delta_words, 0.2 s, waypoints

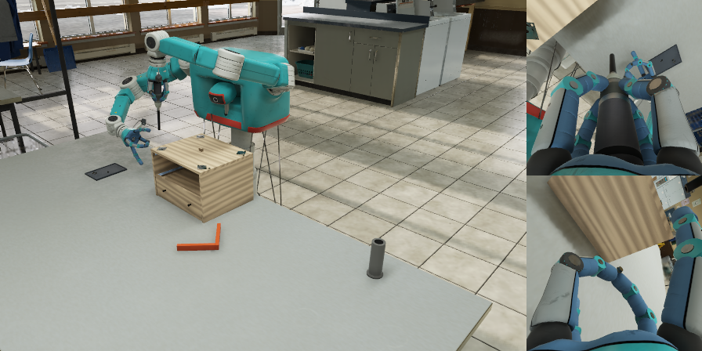R -494 697 1751, 75 23 -63, -59 -21 -78, 0, tips 0 -5 110, 76 0 122, 0 6 110, -76 0 122. L -403 470 1689, -11 99 8, -52 1 -85, 22, tips 0 15 122, 17 0 122, 0 -20 122, -19 0 122. Base. Camera 1588, 0 43 90, 100 0 0

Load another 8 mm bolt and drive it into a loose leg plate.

R right 23 down 2 near 14 tipnear 4 cw 1 tipright 4 open 1t500502498i500500500m500494496r500500500 L left 23 down 26 away 13 tipaway 0 close 14t499476483i465506473m496531479r537505471 B500500500
